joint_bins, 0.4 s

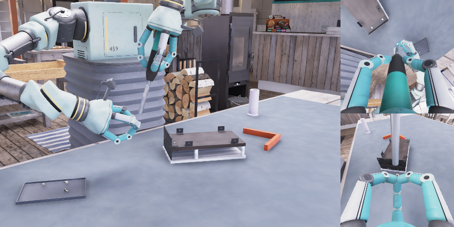R joints 54 61 -71 97 -56 50 -148, 500 -181 106, 19 89 -41, 76 -39 -51, 0, tips 0 -8 132, 7 4 132, -6 4 132. L joints 102 -6 -85 55 -105 111 2, 521 -139 277, -13 -24 -96, 90 -43 -1, 27, tips 0 21 146, 19 -12 146, -19 -11 146. Torso joints 310. Base. Camera 1268 -629 389, -78 57 -26, 59 81 1

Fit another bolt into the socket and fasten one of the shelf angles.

128 128 128 128 128 128 128 1 128 128 128 128 128 128 128 128 128 122 126 127 128 126 122 131 23 128 128 128 128 128 128 128 128 128 128 128 128 128
